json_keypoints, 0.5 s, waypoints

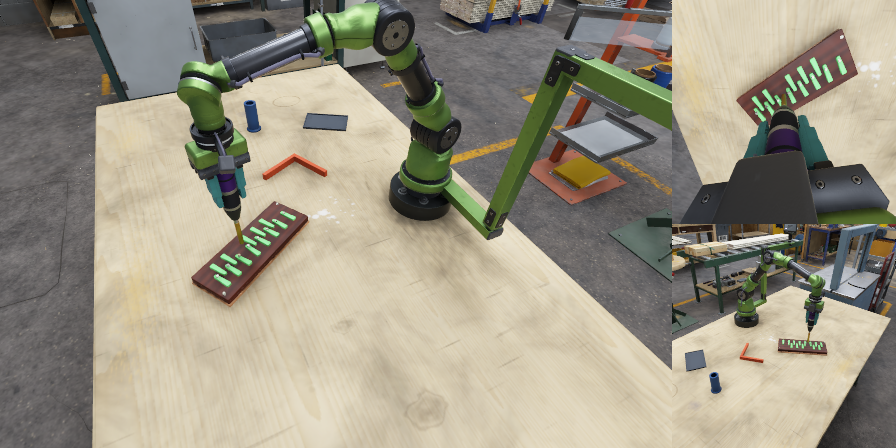R 486 10 956, 0 -1 -100, -98 -21 0, 37. Camera 520 583 1430, -29 -63 -72, -91 41 1
{"arm": {"points": [486.0, 10.9, 1076.4, 514.2, 16.2, 956.5, 458.5, 4.1, 956.4]}}

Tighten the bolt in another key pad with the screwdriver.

{"arm": {"points": [474.4, 9.9, 1066.4, 497.3, 16.0, 946.5, 452.8, 2.3, 946.3]}}
